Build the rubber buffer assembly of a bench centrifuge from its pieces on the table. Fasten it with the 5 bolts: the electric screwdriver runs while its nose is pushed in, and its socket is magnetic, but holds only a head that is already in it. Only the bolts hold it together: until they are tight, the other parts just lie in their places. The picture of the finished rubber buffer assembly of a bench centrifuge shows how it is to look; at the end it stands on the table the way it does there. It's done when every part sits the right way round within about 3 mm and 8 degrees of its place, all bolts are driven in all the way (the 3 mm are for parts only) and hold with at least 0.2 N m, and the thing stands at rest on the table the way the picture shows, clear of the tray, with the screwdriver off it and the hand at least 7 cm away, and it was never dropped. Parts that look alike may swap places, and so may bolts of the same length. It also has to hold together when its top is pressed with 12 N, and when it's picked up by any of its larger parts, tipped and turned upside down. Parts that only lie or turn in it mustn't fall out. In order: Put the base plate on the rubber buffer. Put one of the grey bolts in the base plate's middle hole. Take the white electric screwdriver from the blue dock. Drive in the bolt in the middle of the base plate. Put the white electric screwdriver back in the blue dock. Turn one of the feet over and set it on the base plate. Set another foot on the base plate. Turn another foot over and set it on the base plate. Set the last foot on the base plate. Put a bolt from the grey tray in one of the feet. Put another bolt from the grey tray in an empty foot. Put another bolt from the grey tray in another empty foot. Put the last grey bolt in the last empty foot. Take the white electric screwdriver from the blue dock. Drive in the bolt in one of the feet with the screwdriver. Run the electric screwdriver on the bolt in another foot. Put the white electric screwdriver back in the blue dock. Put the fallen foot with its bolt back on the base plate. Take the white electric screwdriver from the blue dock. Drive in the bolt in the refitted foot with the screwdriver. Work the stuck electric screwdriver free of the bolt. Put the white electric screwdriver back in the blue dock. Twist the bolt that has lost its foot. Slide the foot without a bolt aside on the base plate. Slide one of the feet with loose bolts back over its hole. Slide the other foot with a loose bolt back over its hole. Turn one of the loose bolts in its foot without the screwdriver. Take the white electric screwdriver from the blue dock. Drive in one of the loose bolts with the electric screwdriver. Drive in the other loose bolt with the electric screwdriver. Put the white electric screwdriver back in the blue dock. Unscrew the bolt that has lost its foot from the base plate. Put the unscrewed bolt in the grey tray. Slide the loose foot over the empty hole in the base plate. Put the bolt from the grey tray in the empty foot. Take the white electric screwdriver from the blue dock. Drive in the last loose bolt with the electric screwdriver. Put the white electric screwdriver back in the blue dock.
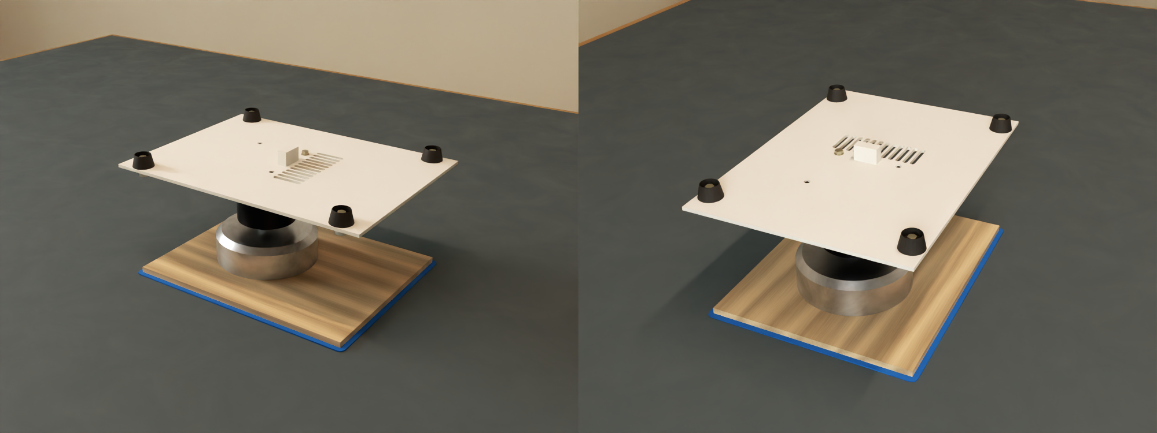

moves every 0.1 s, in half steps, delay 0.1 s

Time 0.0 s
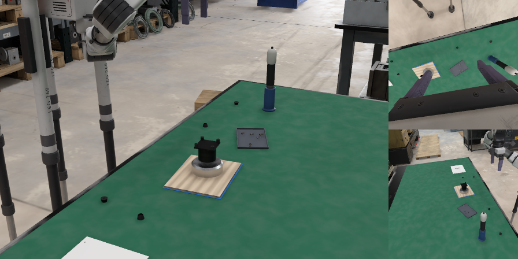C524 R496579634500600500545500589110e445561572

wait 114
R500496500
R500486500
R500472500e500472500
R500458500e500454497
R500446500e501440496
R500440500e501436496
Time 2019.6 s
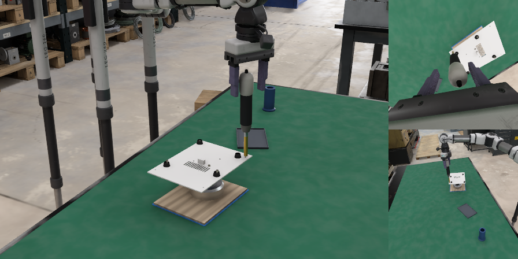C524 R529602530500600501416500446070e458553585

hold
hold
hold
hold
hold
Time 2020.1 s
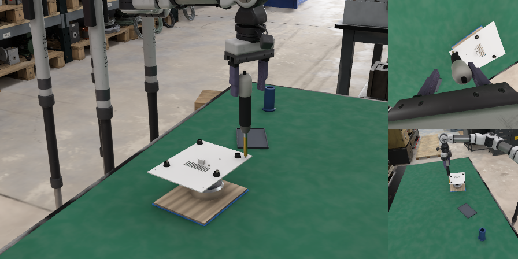C524 R529602530500600501416500446070e458553585

hold
hold
hold
hold
hold
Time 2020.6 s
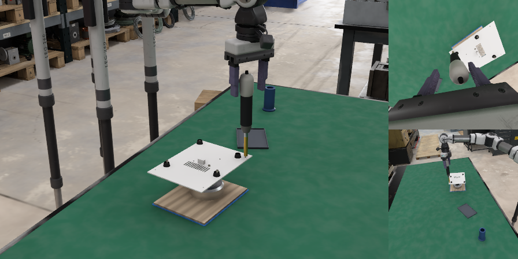C524 R529602530500600501416500446070e458553585

hold
hold
hold
hold
hold
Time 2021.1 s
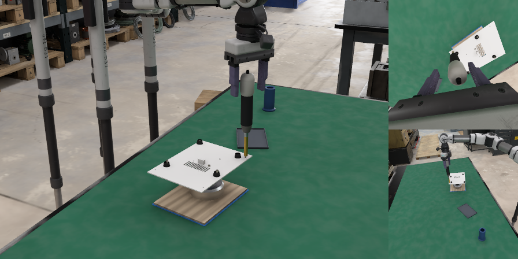C524 R529602530500600501416500446070e458553585

hold
hold
hold
hold
hold
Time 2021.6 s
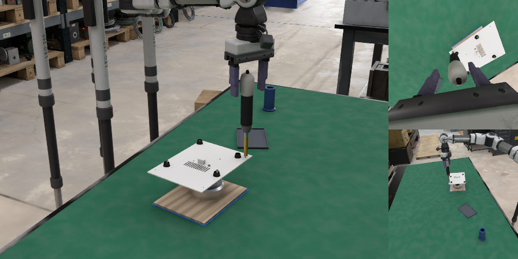C524 R529602530500600501416500446070e458553585

hold
hold
hold
hold
R495502496505500496500
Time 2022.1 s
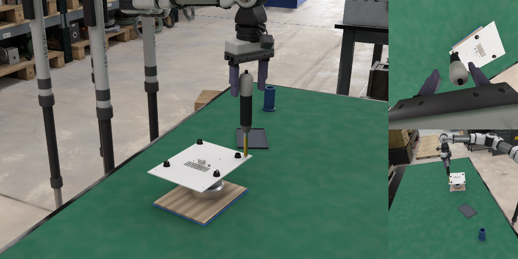C524 R529602530500600501416500446070e458553585

R493506492512500491500
R491508488
R493508490
hold
R498502499500500500500
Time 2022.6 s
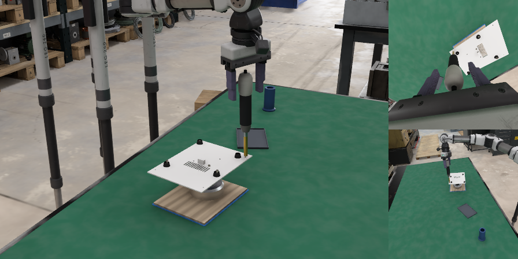C524 R527603528504600506416507446070e458555585

hold
hold
hold
hold
hold
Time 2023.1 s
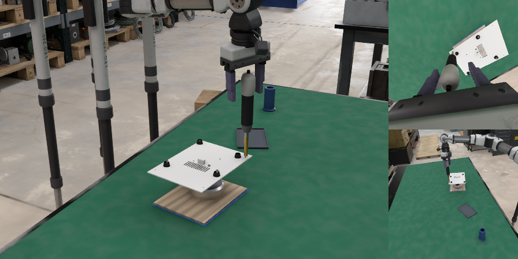C524 R527603528504600506416507446070e458555585

R500500500500500500460
R500500500500500500460
R500500500500500500460
hold
R500500500500500500460
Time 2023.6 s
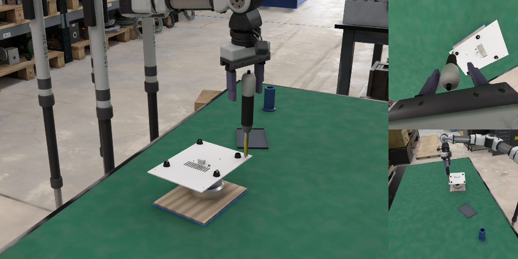C524 R527603528504600506416507446051e458555585

R500500500500500500460
R500500500500500500466
hold
hold
hold
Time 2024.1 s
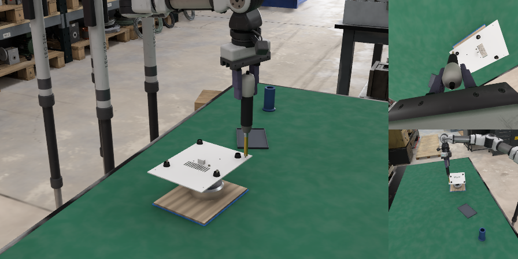C524 R527603528504600506416507446034e458555585

hold
hold
hold
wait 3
R500500497
R500500497
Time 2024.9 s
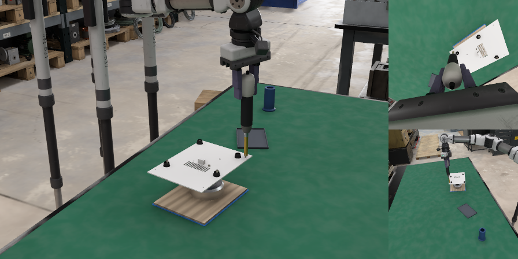C524 R527603529504600507416507446033e458556585

hold
R500498497
hold
hold
hold
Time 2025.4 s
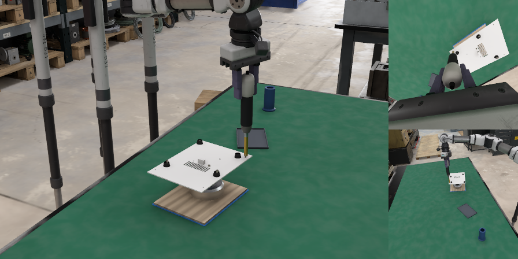C524 R527603528504600507416507446034e459555585

hold
hold
hold
R501502498
R501500498
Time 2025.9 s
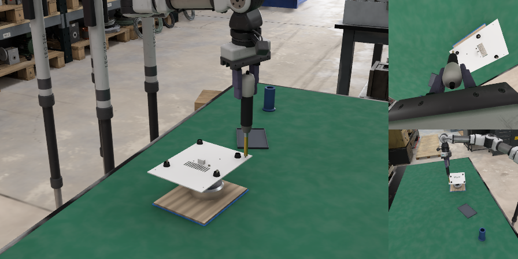C524 R527603529504600508416507446034e459555585

R500500497
hold
hold
hold
hold
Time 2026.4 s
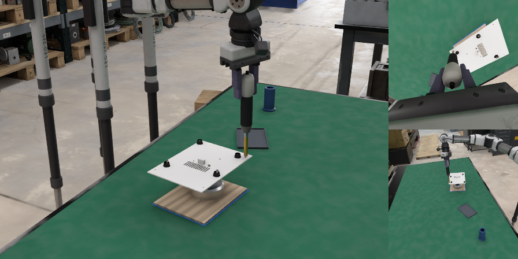C524 R527603529504600508416508446033e459555585

hold
hold
hold
hold
hold
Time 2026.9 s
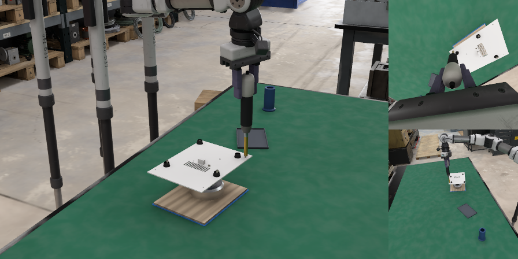C524 R527603529504600507416507446034e459555585

hold
hold
hold
hold
hold
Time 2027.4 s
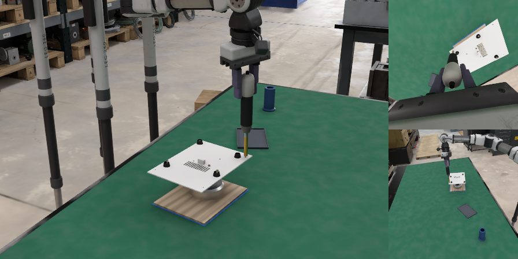C524 R527603529504600507416507446034e459555585

hold
hold
hold
hold
hold
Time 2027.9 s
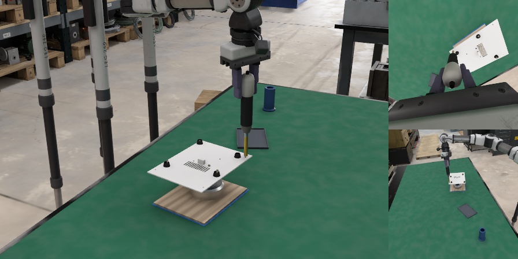C524 R527603529504600507416507446034e459555585

hold
hold
hold
hold
hold
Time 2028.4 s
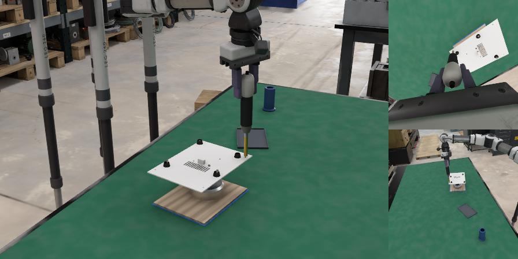C524 R527603528504600508416508446033e459555585

hold
hold
hold
hold
hold
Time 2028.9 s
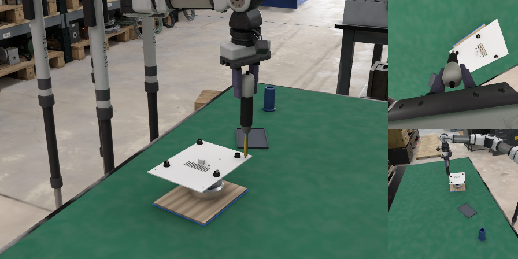C524 R527603529504600507416507446033e459555585

hold
hold
hold
hold
R500504497
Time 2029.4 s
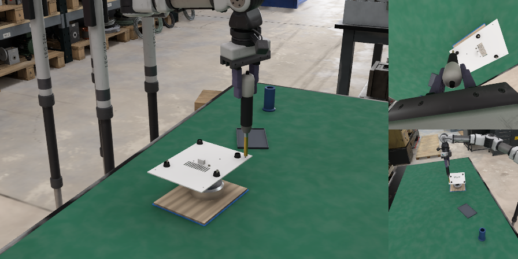C524 R527603529503600507416507446033e459555585

R500504497
hold
hold
hold
hold
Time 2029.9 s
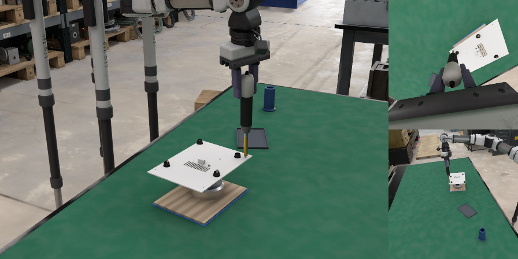C524 R527603529504600508416507446034e459555585

R498504499497500498500
R497504500494500495500
R493504502493500492500
R492504504493500492500
R493504502
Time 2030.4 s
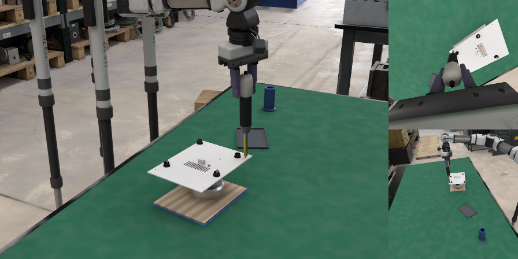C524 R526603529507600506416509446034e454556585

hold
hold
hold
R500504500498500499500
hold
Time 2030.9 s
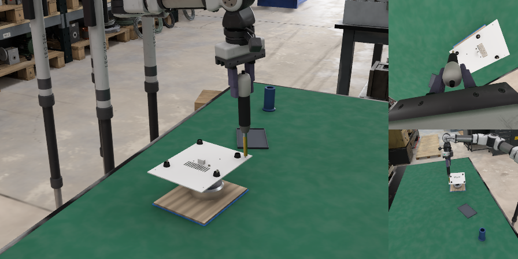C524 R525603530508600505416509446034e452556585

hold
hold
hold
hold
R501504498
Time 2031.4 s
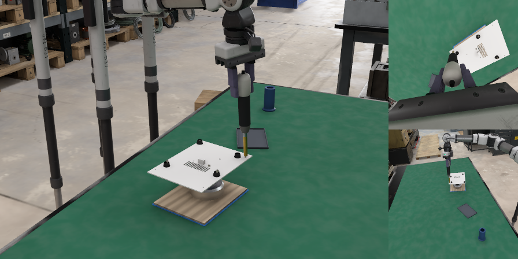C524 R525602530509600504416510446034e452556585

R500504500498500499500
R496504502498500496500
R493506502496500495500
R489506504496500492500
R491506506495500494500
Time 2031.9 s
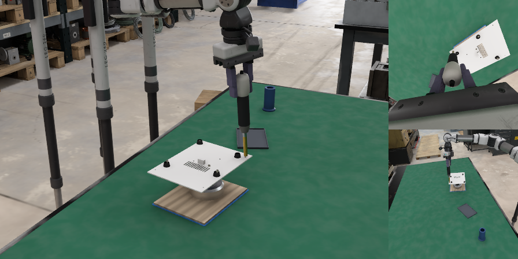C524 R524603530511599503417511446034e449556586

hold
hold
hold
R497504500
hold
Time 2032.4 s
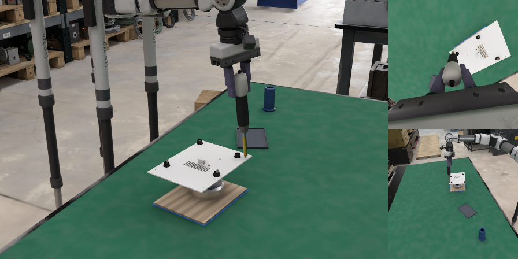C524 R524603531513599501417511445034e446556586

hold
hold
hold
hold
R497506500
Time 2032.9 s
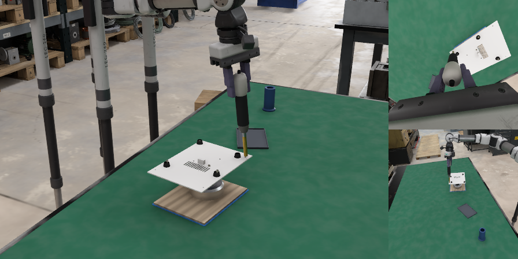C524 R523603531514599501417512446034e445556586

R495506504500500497500
R489506504499500494500
R488504506498500493500
R489506504499500494500
R492504504
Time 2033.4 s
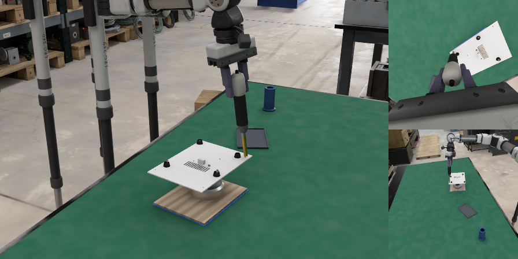C524 R522603531517599498417513445034e441557587

hold
hold
hold
R493506502
hold
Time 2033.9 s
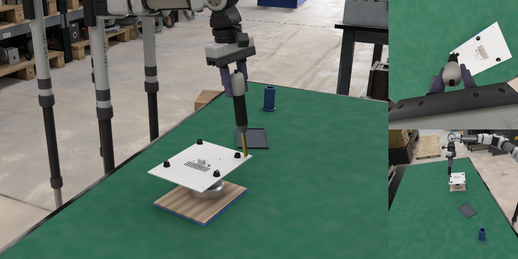C524 R522603531517598497418513445034e441557587

hold
hold
hold
hold
R489506504504500495500
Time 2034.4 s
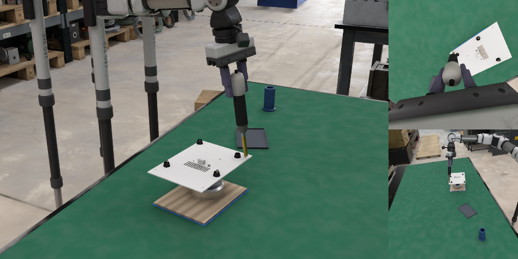C524 R522603531517598497418513445034e441557587

R484506508500500493500
R483506510500500493500
R484506508500500493500
hold
hold
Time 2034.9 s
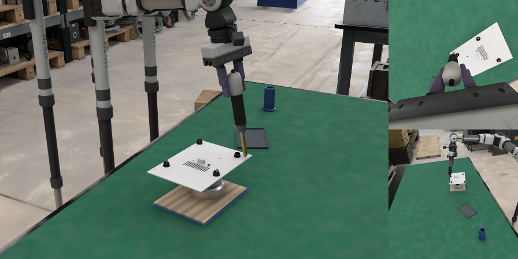C524 R521603532521598494418514444034e436558588

hold
R490508503507502498500
hold
R489510502
hold
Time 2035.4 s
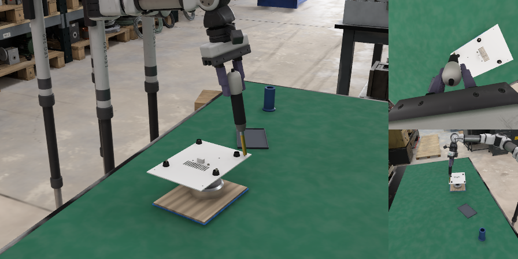C524 R521603533522597493419514443034e435558589

hold
hold
hold
hold
hold
